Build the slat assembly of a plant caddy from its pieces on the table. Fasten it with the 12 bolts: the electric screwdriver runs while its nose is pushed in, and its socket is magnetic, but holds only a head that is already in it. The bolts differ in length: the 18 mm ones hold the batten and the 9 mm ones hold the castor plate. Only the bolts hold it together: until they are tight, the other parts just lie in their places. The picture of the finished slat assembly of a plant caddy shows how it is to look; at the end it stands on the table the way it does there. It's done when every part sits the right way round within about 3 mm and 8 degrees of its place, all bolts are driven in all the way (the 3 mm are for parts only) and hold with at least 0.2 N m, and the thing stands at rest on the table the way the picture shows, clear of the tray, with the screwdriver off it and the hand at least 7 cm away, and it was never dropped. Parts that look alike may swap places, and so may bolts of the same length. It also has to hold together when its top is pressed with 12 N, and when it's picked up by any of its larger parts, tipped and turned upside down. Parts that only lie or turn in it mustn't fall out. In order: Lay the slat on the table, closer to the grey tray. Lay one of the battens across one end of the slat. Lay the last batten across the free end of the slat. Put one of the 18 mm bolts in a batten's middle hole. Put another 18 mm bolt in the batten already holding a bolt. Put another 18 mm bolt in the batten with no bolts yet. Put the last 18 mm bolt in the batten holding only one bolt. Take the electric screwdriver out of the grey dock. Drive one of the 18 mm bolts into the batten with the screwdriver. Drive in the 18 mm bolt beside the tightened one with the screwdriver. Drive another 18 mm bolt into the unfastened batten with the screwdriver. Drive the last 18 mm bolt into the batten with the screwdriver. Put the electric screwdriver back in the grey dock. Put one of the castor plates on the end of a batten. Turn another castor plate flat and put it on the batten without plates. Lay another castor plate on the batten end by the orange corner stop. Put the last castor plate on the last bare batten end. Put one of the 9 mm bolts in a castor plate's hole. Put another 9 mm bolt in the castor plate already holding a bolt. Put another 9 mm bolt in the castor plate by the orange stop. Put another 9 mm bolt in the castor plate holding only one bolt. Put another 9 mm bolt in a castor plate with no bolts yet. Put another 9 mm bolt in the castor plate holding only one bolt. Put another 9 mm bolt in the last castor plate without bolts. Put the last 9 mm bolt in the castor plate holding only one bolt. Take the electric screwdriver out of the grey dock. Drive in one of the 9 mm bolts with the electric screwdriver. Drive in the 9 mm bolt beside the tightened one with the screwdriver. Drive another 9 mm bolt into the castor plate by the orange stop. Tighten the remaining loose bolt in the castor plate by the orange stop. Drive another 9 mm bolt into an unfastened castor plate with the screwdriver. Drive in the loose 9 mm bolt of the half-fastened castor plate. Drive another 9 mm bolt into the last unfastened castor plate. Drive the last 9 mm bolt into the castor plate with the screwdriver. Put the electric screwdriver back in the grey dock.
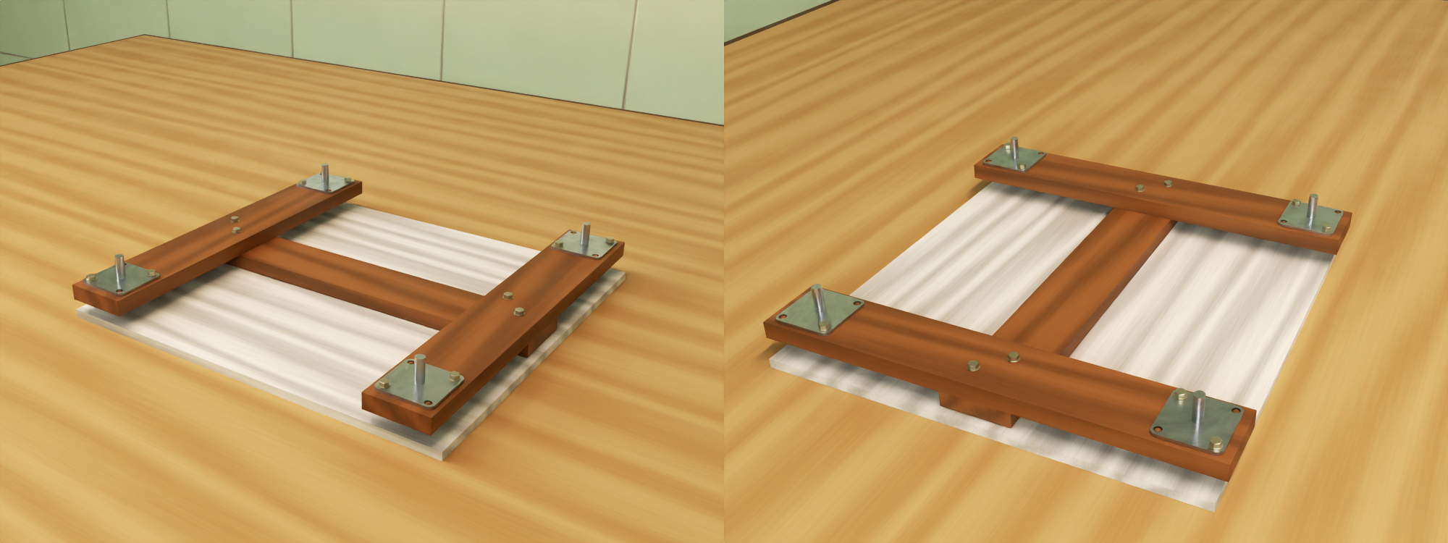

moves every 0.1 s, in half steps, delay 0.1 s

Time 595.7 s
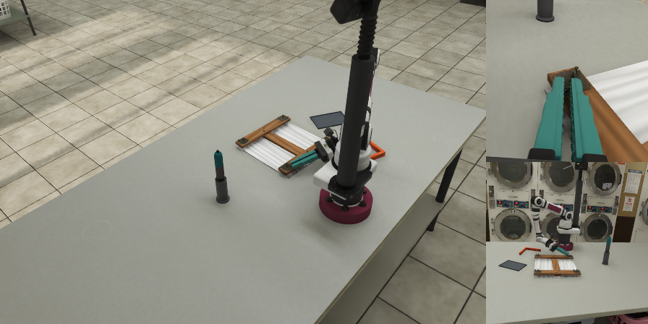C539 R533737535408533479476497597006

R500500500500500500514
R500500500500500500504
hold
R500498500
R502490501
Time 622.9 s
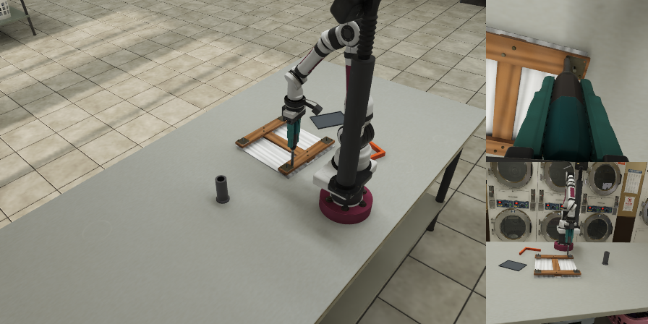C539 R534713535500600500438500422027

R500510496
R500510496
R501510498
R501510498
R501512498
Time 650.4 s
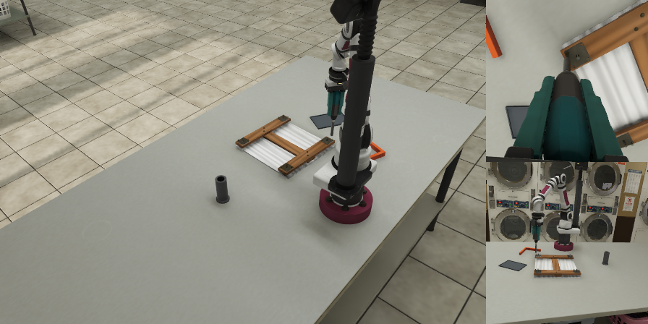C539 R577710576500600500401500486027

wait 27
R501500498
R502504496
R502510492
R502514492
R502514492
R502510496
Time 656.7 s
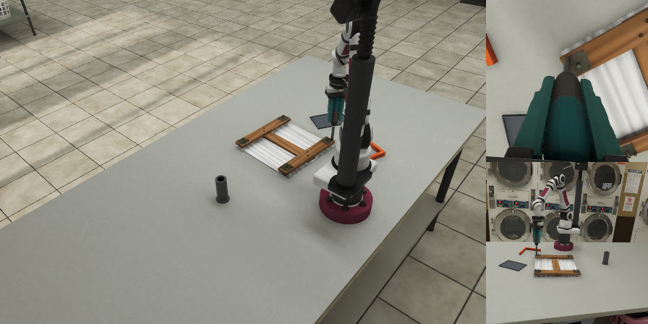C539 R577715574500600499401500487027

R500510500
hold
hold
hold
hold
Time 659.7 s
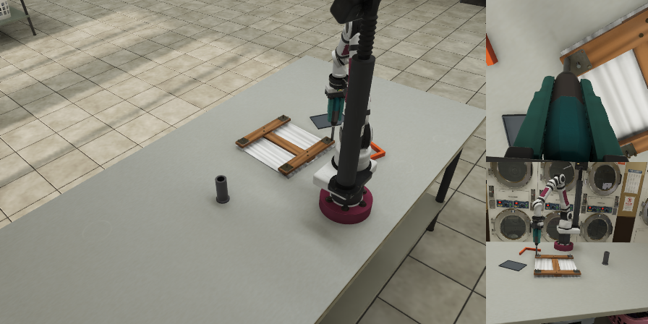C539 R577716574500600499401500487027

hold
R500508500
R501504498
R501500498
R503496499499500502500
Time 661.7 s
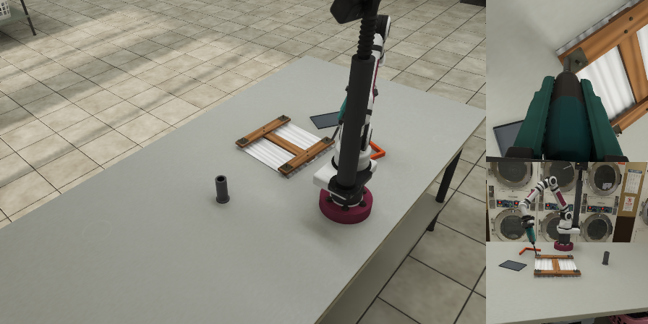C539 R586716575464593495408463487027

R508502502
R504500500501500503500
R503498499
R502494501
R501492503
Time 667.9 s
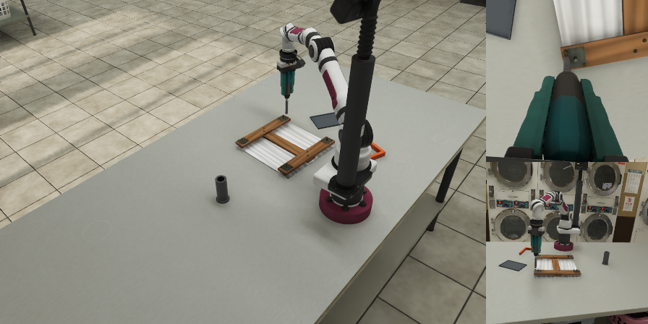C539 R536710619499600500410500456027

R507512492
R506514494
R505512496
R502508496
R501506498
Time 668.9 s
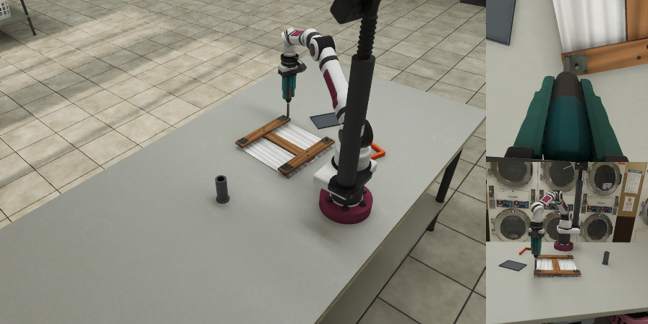C539 R537714618500600500410500456027

R498512499
R498512499
R497514501
R500514500
hold
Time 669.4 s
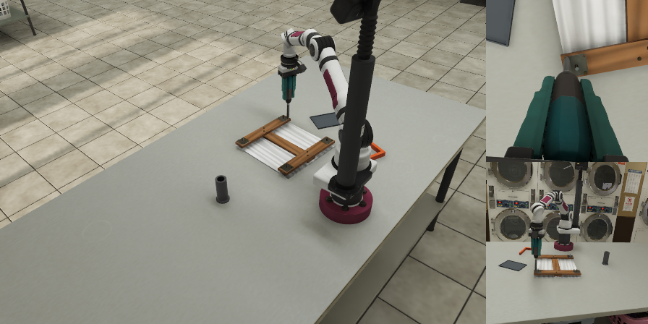C539 R537715617500600500410500456027

hold
hold
hold
R502508501
R502510501
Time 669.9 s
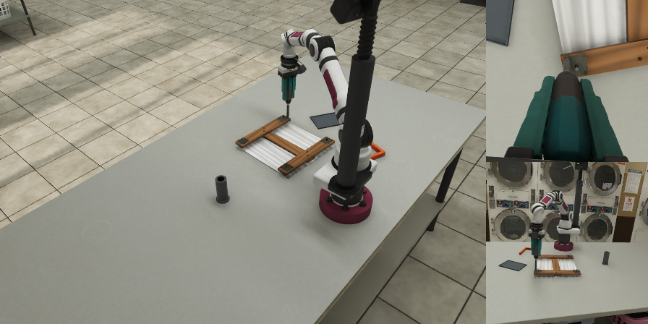C539 R537715617500600500410500456027

hold
hold
R500510500
hold
hold
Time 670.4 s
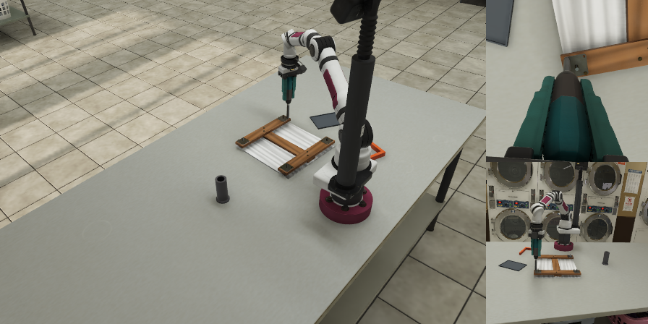C539 R537715617499600500410500456027

hold
R500510500
hold
R500510500
hold
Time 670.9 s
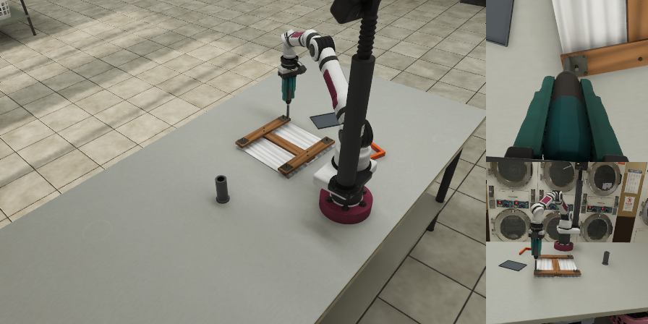C539 R537715617500600500410500456027

hold
hold
R501510503
hold
R500510500
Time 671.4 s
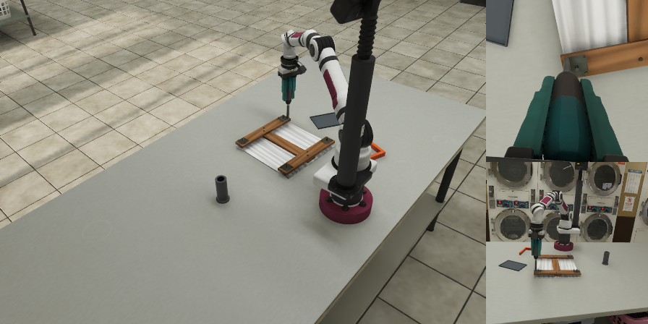C539 R537716617500600500410500456027

R500510500
hold
hold
hold
hold
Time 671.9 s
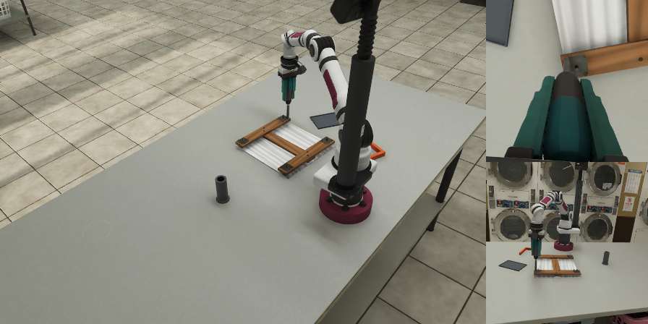C539 R537716617500600500410500456027

hold
hold
hold
hold
hold
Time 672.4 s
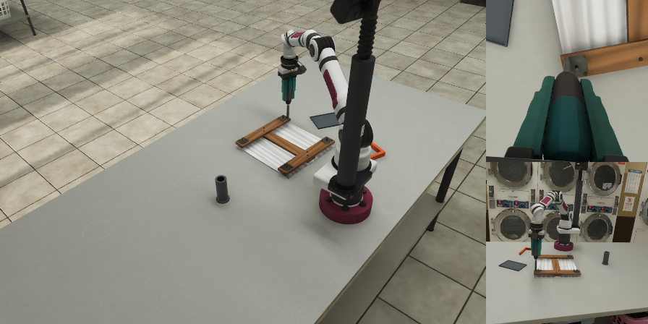C539 R537716617500600500410500456027

hold
hold
hold
hold
R500506500
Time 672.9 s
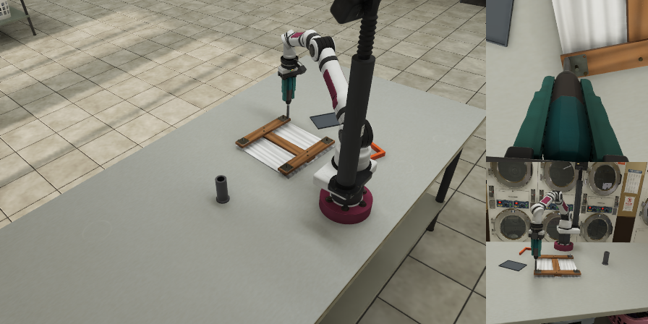C539 R537716617500600500410500456027

R499500502
R501498503499500502500
R503496504498500504500
R505498503499500506500
R509500505497500510500
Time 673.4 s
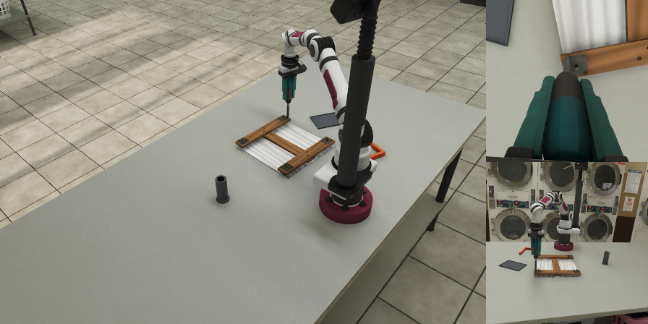C539 R537715618499600499410498456027

R511500506495500513500
R512500507492500514500
R512502507492500514500
R512502507495500513500
R511502508495502513500
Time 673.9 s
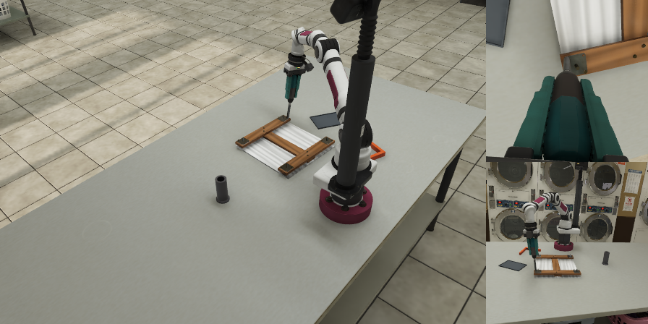C539 R540715619487599494411486456027

R513504509492502514500
R513504509494500515500
R513504509494500515500
R511504508495500513500
R511504508495500513500
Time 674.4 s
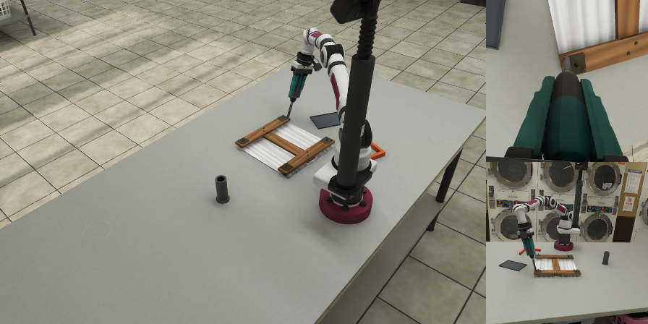C539 R543715621474596487414470458027

R511504508495500513500
R511504508496502512500
R509504505498502508500
R507502504499500506500
hold
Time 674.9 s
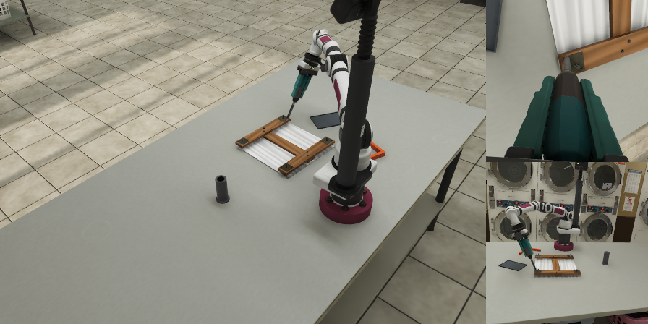C539 R546716622463591482418458460027

R501498503
R501494503
R499490502
R500488500
R500488500
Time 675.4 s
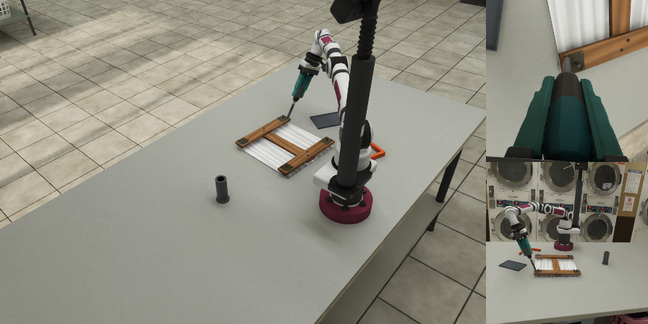C539 R547716622462591482419458460027

R496480500500500496500
R487472500503500490500
R469462499508500481500
R452460497512498474500
R438470493515496467500
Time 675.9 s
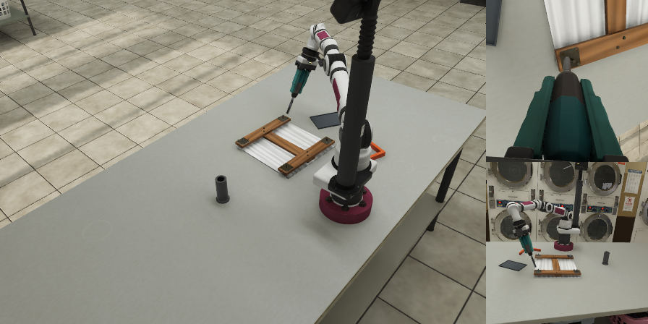C539 R544710622468593484416464459027

R432488491519494465500
R438504489519492469500
R450514491516492475500
R469514494511494483500
R484510496507496492500
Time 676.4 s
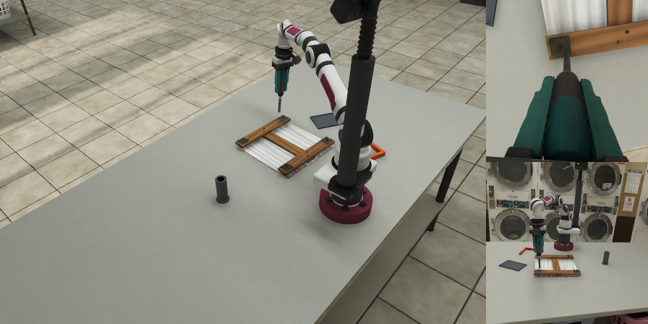C539 R528708620496600498413495451027

R494504499
hold
hold
hold
hold
hold
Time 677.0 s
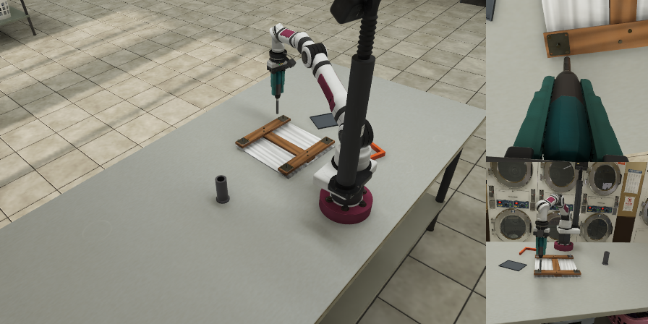C539 R526710620499600500414500450027

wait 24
R501500498
R502502496
R503506495
R505512491
R506514489
R504512493
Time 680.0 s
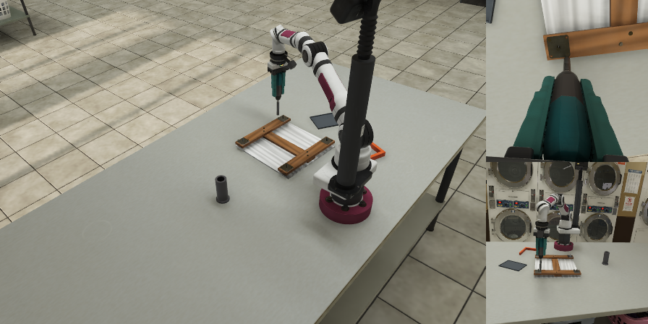C539 R527711619499600501414500450027

R502508496
R501506498
R500506500
R500508500
R500510500
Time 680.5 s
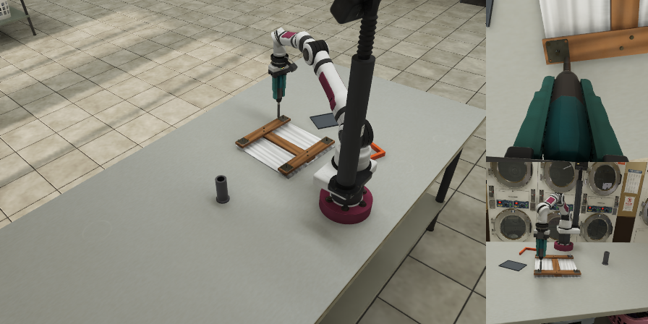C539 R527713618499600501413499450027

R500510500
R500510500
R498512499
R499512502
R500512500
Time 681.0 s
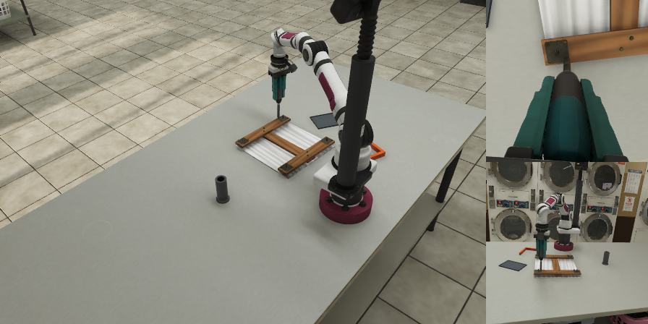C539 R527714618499600500413499450027

R499510502
hold
hold
R500508500
hold
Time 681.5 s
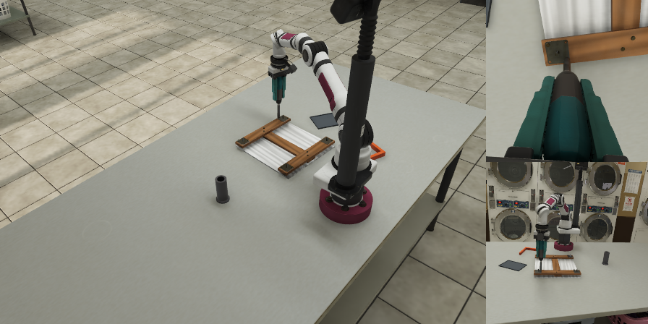C539 R527715618499600500413500450027

R500510500
hold
hold
hold
hold
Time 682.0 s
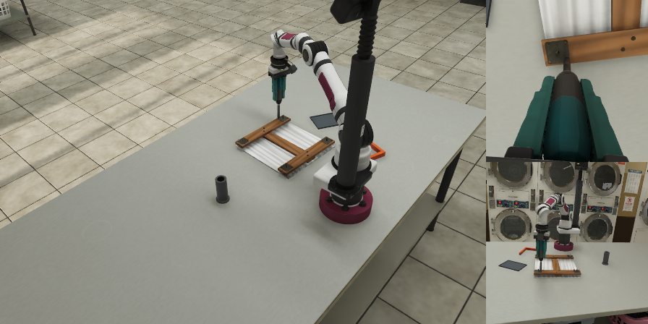C539 R527715618499600500414500450027

hold
hold
R500510500
hold
hold
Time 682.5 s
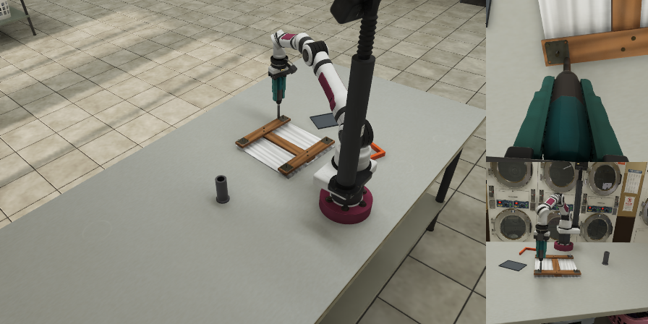C539 R527715618499600500414500450027

hold
hold
hold
hold
R500508500
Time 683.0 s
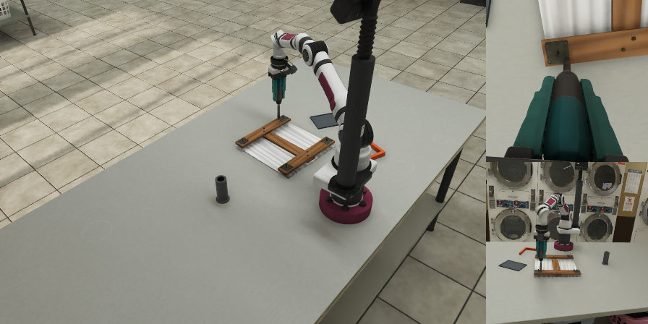C539 R527715618499600500414500450027

hold
R500510500
hold
hold
hold
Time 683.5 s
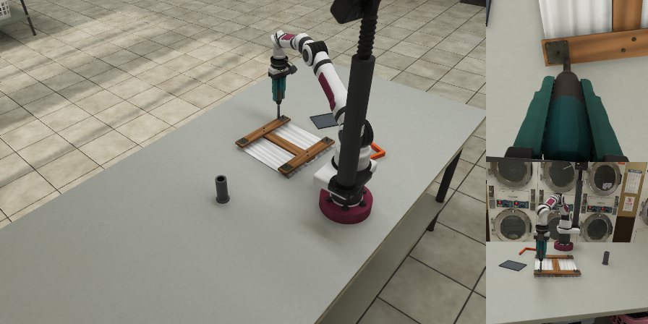C539 R527716618499600500414500449027

hold
hold
hold
hold
hold
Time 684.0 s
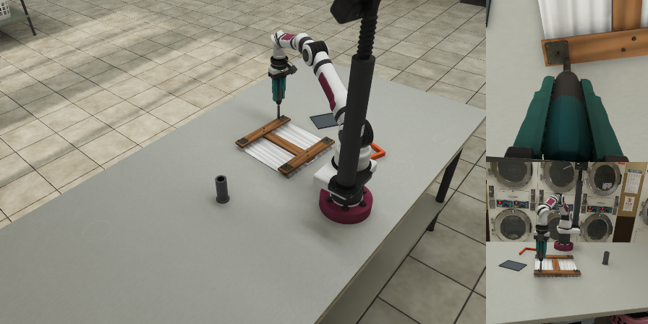C539 R527716618499600500414500450027

hold
hold
hold
R500508500
R500502500
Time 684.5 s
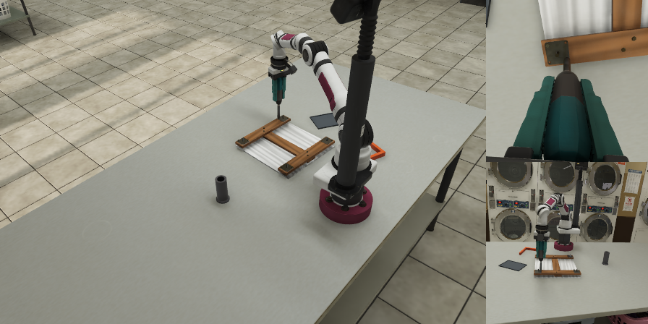C539 R527716618499600500414500450027

R500498500501500498500
R498498499
R496500498503500495500
R492500498505500491500
R490502497506500489500
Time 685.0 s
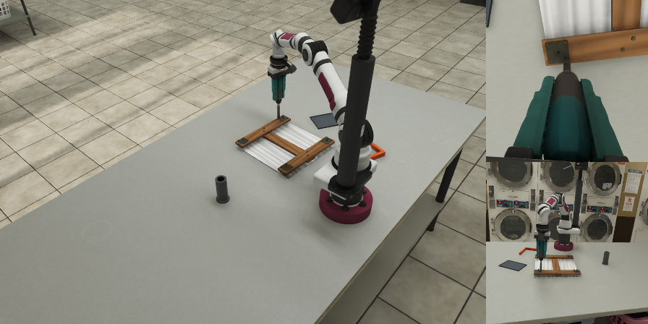C539 R527715618501600501414502450027

R489502494507500488500
R488502493509500487500
R488502493509500487500
R488504493509500487500
R488504493508500486500
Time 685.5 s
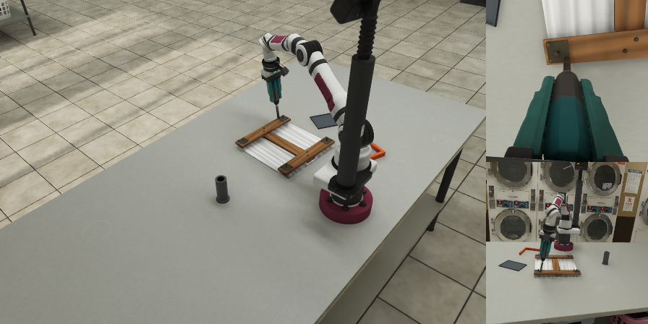C539 R524715616513599508414515450027

R489504494508500486500
R489504494508500486500
R489504494508500486500
R489506494508500486500
R488506493509500487500
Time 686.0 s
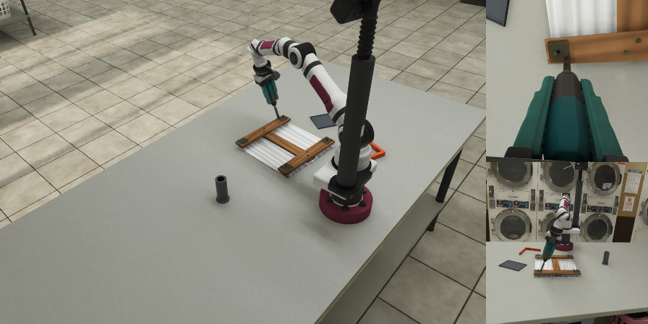C539 R521715614526595515417530452027

R489506494508500489500
R491504495507498490500
R493504496504498493500
R496502500502500496500
R498500499
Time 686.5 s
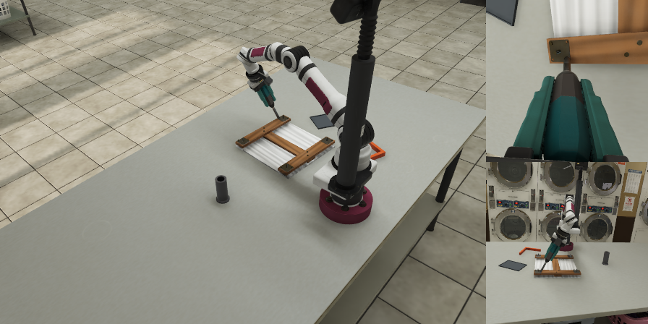C539 R519716613536591521422542454027

R500496500
R498494499
R498490499
R498488499
R497484496500498500500
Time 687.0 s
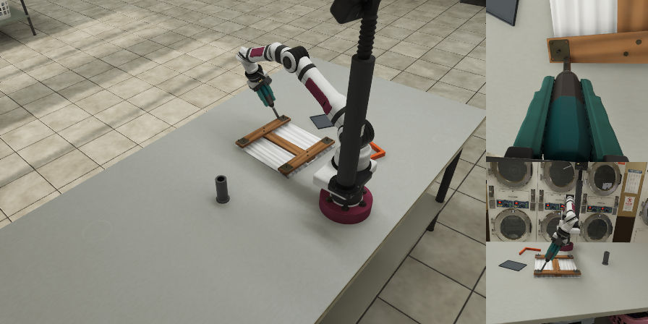C539 R518716613536591521422542455027

R492480486496494503500
R482478474493490508500
R465478456489482512500
R451478439484476516500
R444482427480474521500
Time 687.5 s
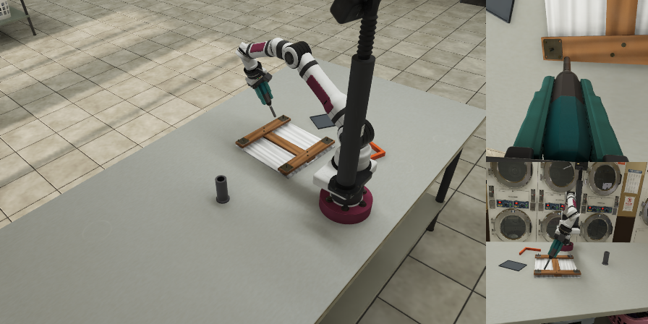C539 R514711608530593520423536447027

R439488419479474523500
R436494417478474524500
R436500420478476524500
R446504432480480521500
R458508448484486516500
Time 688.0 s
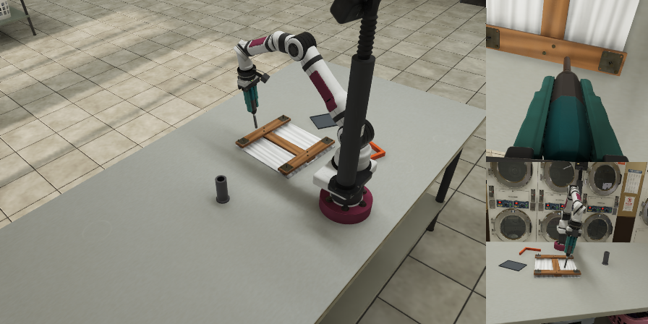C539 R499709588508599508433512426027

R474506468490492510500
R486500483493496505500
R494498494496498503500
hold
hold
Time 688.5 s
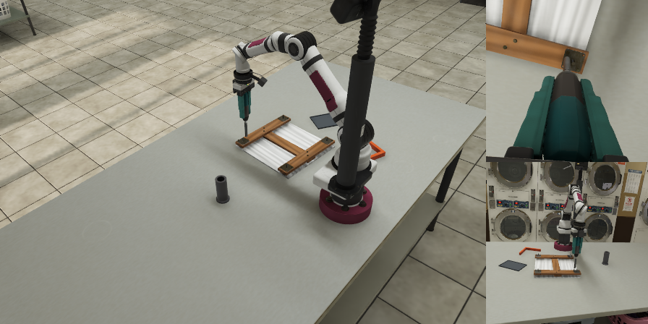C539 R492710580499600500439500421027

hold
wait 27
R501500498
R504502497
R505506496
R506510494
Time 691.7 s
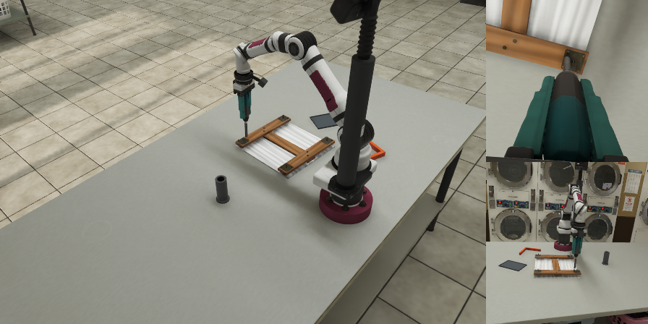C539 R493710580499600501439500421027

R506512494
R505512496
R504508497
R501506498
R501506498
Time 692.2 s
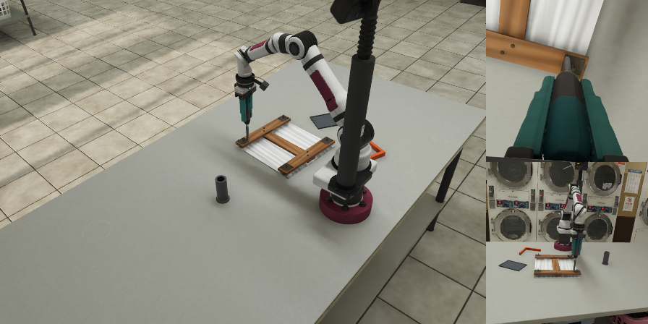C539 R494713579499600501439500421027

R500506500
R501508498
R503510499
R503510499
R503510499
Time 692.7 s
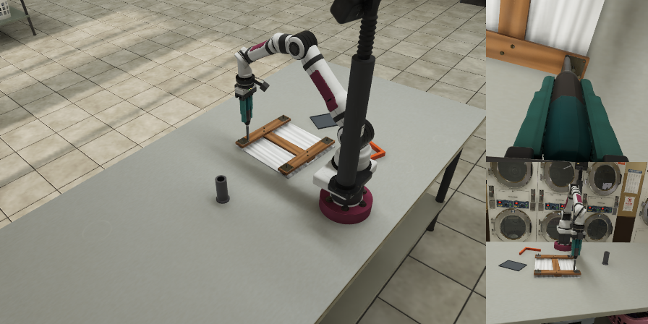C539 R494714579499600501439500421027

R501512498
R497512501
R500512500
hold
R500508500
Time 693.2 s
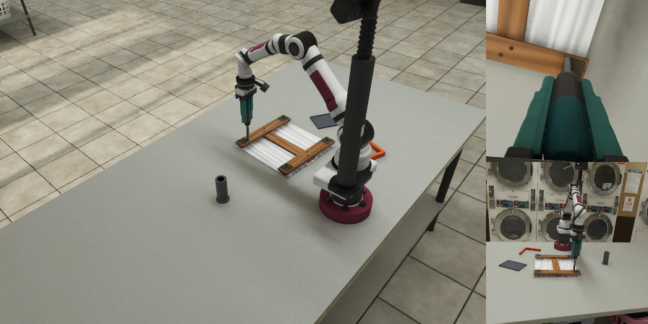C539 R494715579499600500439500421027

R500510500
hold
hold
hold
hold
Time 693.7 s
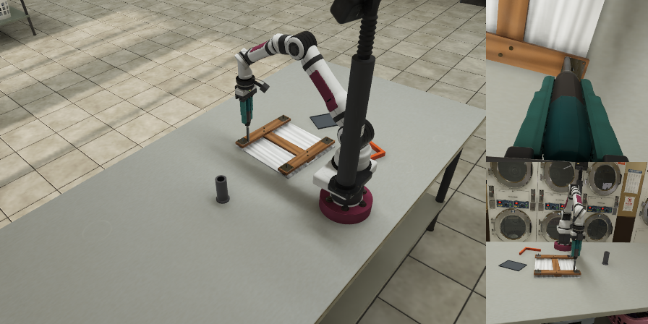C539 R494715579499600500439500421027

hold
R500508500
R500510500
hold
hold
